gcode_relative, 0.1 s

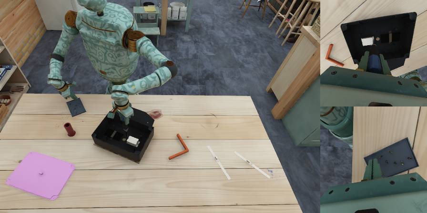R 375 -89 42, -27 20 -94, 68 73 -4, 2. L 463 412 224, 0 0 -100, -26 -97 0, 27. Base. Camera 946 849 1083, -59 -28 -76, -48 88 4

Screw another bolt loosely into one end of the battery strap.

T1 G91 G1 X3.9 Y3.0 Z3.2 A-0.5 B1.9 C-8.8 S0.0
T2 G91 G1 X0.9 Y-12.3 Z14.1 A0.0 B0.0 C-3.1 S0.4
